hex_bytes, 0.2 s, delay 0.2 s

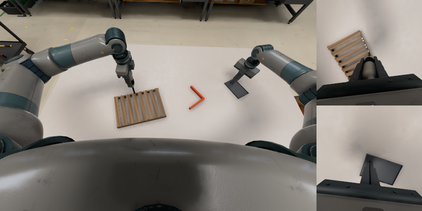R 546 694 508, 0 100 0, 61 0 -79, 1. L -162 553 404, -1 100 0, 5 0 100, 36. Base. Camera 709, 0 91 42, 100 0 0

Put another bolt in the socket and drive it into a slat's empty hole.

800800800800800800FF1800800800800800800FF3800800800
